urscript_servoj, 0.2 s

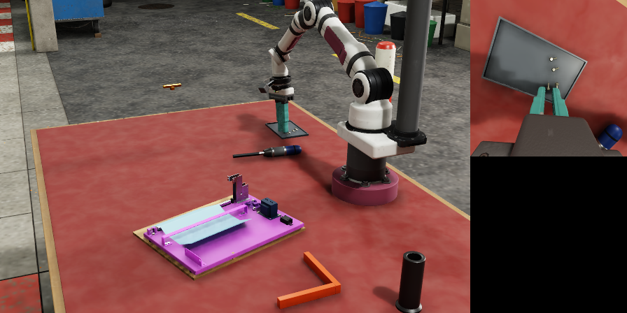R joints 86 57 75 -19 63 59, 21 -472 783, -3 9 -99, -32 94 10, 11. Camera 795 1218 1456, -31 -87 -38, -94 34 -2
servoj([1.5095, 0.9891, 1.3159, -0.3318, 1.1015, 1.0240])
rq_move(219)

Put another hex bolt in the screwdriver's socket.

servoj([1.5069, 0.9977, 1.3191, -0.3277, 1.0874, 1.0313])
